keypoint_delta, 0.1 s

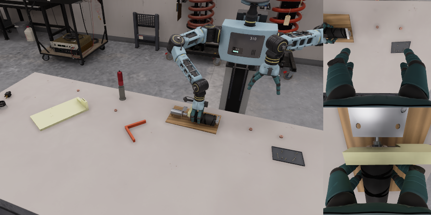R 210 892 1125, 0 100 2, 34 -2 94, 54, tips 18 -35 130, 19 35 131, -19 36 131, -19 -37 131. L 494 608 996, 0 100 0, 94 0 -35, 112, tips 19 66 131, 19 -66 131, -19 -66 131, -19 66 131. Base. Camera 929, 0 59 81, 100 0 0

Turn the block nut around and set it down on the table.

R499498502507499511498501484t500516497i500476494m500474494r500526493 L500499501501501500501501499t500500500r500500500 B500500500
